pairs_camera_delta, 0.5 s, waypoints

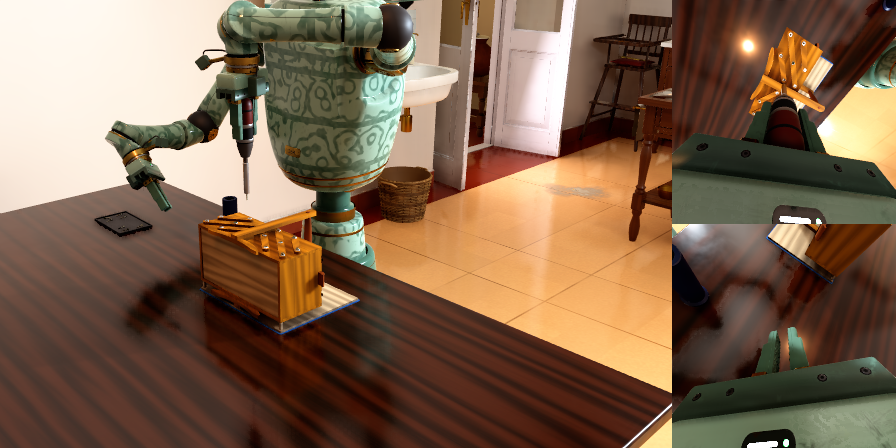R -427 -46 1921, 53 83 -17, -16 -9 -98, 13. L -184 -187 1553, -1 93 36, 52 -31 80, 35. Base. Camera 757, 1 -93 -36

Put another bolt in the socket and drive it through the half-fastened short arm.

R: position x=-70 y=+9 z=+57 rotation rx=+5.2 ry=-26.5 rz=+16.4 grip=+3 | L: position x=+44 y=+60 z=-71 rotation rx=-0.5 ry=+0.0 rz=-0.2 grip=-10 | base forward=+0 left=-1 turn_left=+0.0
